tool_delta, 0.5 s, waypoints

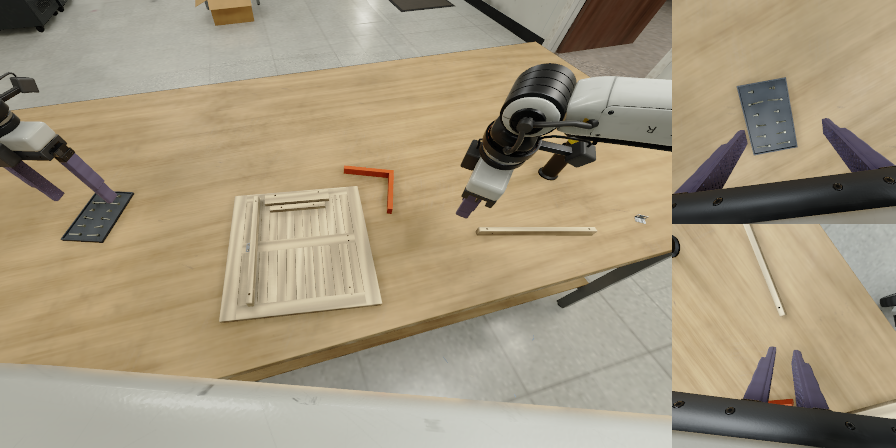R 262 432 350, 12 97 20, -50 23 -83, 25. L -543 448 391, 6 100 1, 99 -6 -9, 116. Base. Head 4 55. Camera 537, 0 82 57, 100 0 0

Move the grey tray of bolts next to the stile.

R500500500 L505470513506498496500 B500500500 E499500
